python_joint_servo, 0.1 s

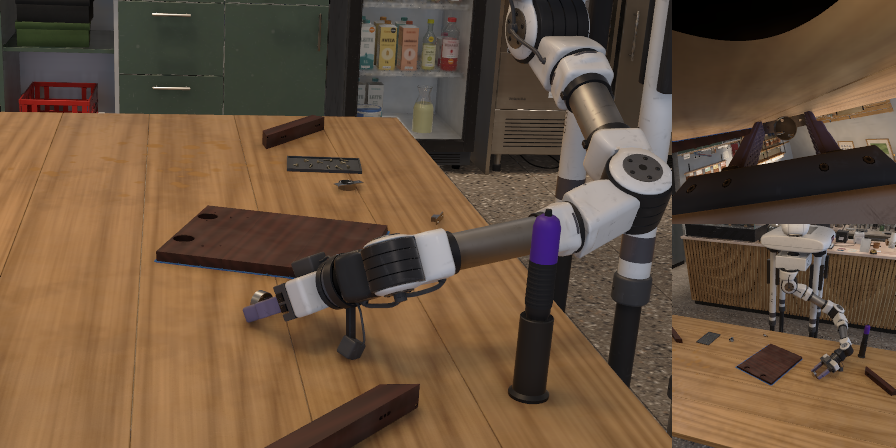R joints -102 63 96 86 57 60 82, 680 286 15, 60 -63 -50, 73 68 2, 56. Torso joints 634. Base. Camera 808 1668 591, -14 -94 -31, -99 14 5
arm.servo_j([-1.783, 1.102, 1.684, 1.508, 0.999, 1.041, 1.426])
arm.gripper.move(0.056)
torso.move(0.634)
base.move(0.000, 0.000, 0.000)

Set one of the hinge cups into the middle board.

arm.servo_j([-1.790, 1.120, 1.679, 1.537, 1.002, 1.033, 1.403])
arm.gripper.move(0.047)
